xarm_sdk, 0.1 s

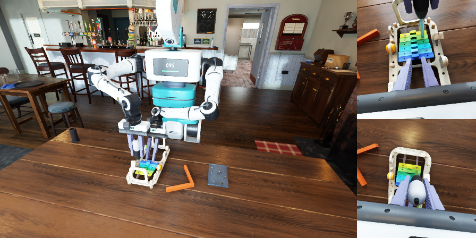R 504 -74 138, 0 0 -100, 0 -100 0, 34. L 421 -47 44, 64 0 -76, 0 -100 0, 25. Base. Camera 1101 245 644, -88 -18 -45, -20 98 1
right.set_servo_cartesian([504.3, -73.5, 138.3, 179.7, 0.2, -0.1])
right.set_gripper_position(228)
left.set_servo_cartesian([421.0, -47.2, 43.5, -180.0, -40.1, 0.1])
left.set_gripper_position(163)
base.move(0.0, 0.0, 0.0)

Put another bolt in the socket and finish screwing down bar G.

right.set_servo_cartesian([504.3, -73.6, 139.3, 180.0, 0.3, -0.1])
right.set_gripper_position(162)
left.set_servo_cartesian([421.0, -47.2, 41.6, -180.0, -39.9, 0.1])
